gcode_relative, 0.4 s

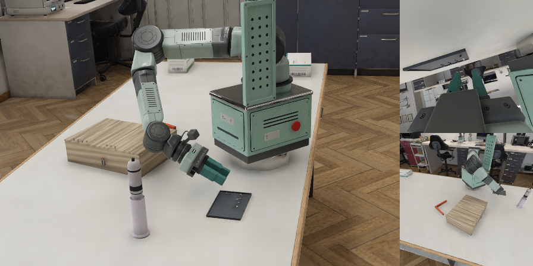R -143 239 62, -63 -60 -49, 64 -76 11, 28. Camera -1368 1002 772, 81 -46 -37, -51 -86 -5

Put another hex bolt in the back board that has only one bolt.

G91 G1 X-5.6 Y-2.9 Z-15.2 A-1.1 B0.7 C1.0 S28.2
